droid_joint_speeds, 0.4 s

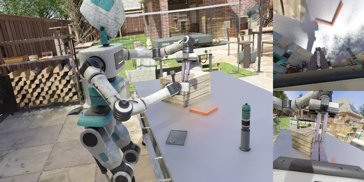R joints 48 36 -58 96 -63 30 -61, 527 50 976, 26 95 -16, 97 -26 0, 2. L joints 80 25 -62 71 -78 94 122, 529 57 1002, -14 -51 -85, 97 -26 0, 12. Torso joints 343. Base. Camera 546 -1351 1380, -22 93 -29, 97 20 -11

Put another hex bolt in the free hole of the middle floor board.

[0.00, 0.00, 0.00, 0.00, 0.00, 0.00, 0.00, 0.88, 0.00, 0.00, 0.00, 0.00, 0.00, 0.00, 0.00, 1.00, 0.000, 0.000, 0.000, 0.000]
